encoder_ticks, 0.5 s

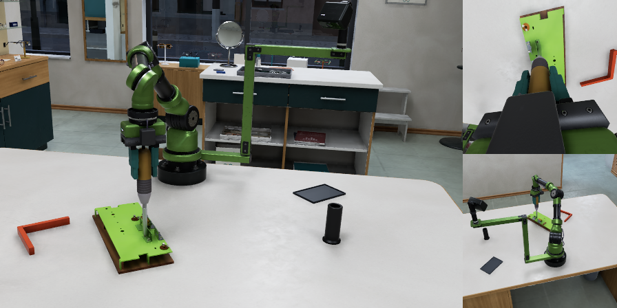R joints 23 42 47 66 -61 100 -44, 512 19 203, 0 0 -100, 53 -85 0, 35. Camera 1586 345 612, -95 -10 -31, -12 99 4
2312,2530,2585,2795,1357,3189,1546,35

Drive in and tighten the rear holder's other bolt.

2305,2525,2580,2777,1353,3214,1529,0
